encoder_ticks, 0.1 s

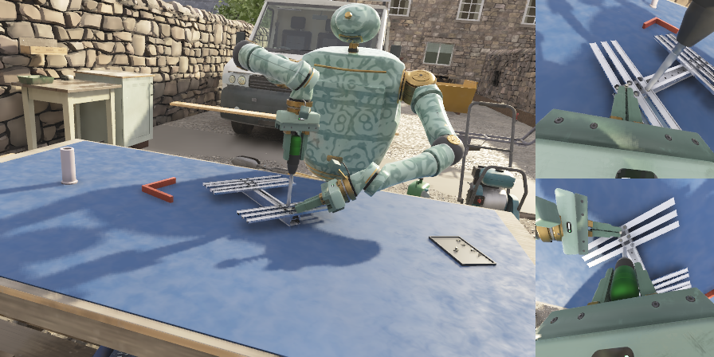R joints 113 13 -106 76 -104 96 -7, 563 -49 186, 1 1 -100, 62 -78 0, 34. L joints 68 26 -77 73 -78 38 -70, 598 -5 51, 23 -84 -50, -96 -27 0, 2. Torso joints 259. Base. Camera 1591 231 457, -90 -31 -31, -35 93 9
3336,2193,841,2909,864,3136,1965,34,2819,2345,1172,2881,1162,2478,1257,2,259,0,0,2048

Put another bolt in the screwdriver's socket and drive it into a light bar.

3347,2192,843,2905,869,3146,1957,24,2819,2343,1170,2876,1161,2479,1256,0,259,0,0,2048
